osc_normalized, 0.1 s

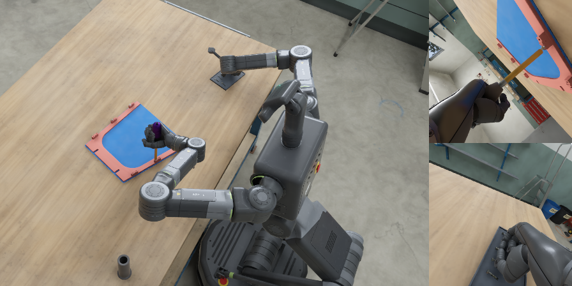R 478 -517 -3, 23 -7 -97, -20 -98 2, 0, tips 18 41 104, 19 55 107, 6 44 70, -10 41 62, -21 40 56. L 557 121 167, 81 58 -10, -56 81 18, 0, tips 35 -62 103, 20 -36 71, 5 -34 71, -9 -30 67, -21 -28 66. Base. Camera -3 1028 1631, 17 -57 -80, -89 -44 12

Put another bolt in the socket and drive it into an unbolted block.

[0.000, 0.000, 0.000, 0.000, 0.000, 0.000, 1.00, 0.002, -0.006, 0.002, 0.000, 0.007, 0.001, 0.000, 0.000, 0.000, 0.000, 0.000, 0.000, 0.000, 0.000, 0.000, 0.000, 0.000, 0.000, 0.000, 0.000, 0.000, 1.00, 0.000, 0.000, 0.000, 0.000, 0.000, 0.000, 0.000, 0.000, 0.000, 0.000, 0.000, 0.000, 0.000, 0.000, 0.000, 0.000, 0.000, 0.000]
